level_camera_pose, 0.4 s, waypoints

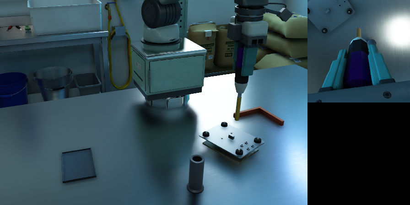R 226 278 756, 0 100 0, 27 0 -96, 32. Camera 1364, 0 44 90, 100 1 0
R556569439500600500527500404032

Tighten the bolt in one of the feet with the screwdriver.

R564589444500600500511500401000
